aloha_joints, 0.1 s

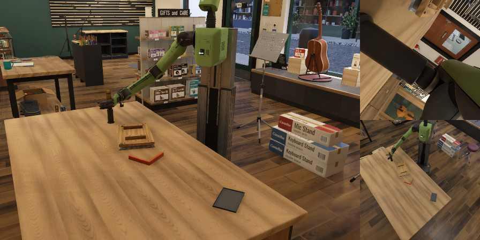R joints -1 42 59 28 -48, 534 -553 130, 78 -63 -5, 63 78 -4, 96, tips 17 -10 124, 21 101 126, 4 100 126, -13 103 122. Torso joints 759. Base. Camera 2001 870 750, -82 -46 -34, -49 87 1
[-0.023, 0.738, 1.033, 0.491, -0.833, 1.00, 0.017, -0.010, 0.124, 0.021, 0.101, 0.126, 0.004, 0.100, 0.126, -0.013, 0.103, 0.122, 0.759, 0.000, 0.000, 0.000]

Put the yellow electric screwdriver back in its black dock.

[-0.019, 0.736, 1.020, 0.503, -0.840, 1.00, 0.016, -0.012, 0.124, 0.021, 0.105, 0.124, 0.004, 0.107, 0.125, -0.013, 0.107, 0.122, 0.759, 0.000, 0.000, 0.000]
